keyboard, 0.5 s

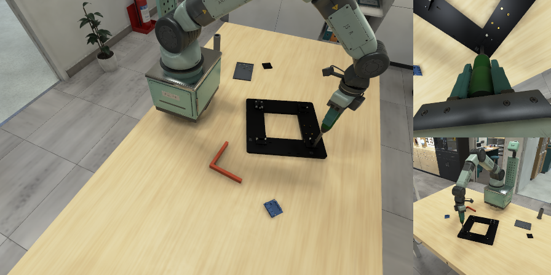R 412 554 507, 0 100 0, 77 0 64, 34. Camera 743, -1 79 61, 100 1 0

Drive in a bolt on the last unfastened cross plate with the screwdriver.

> d1 f1 x34
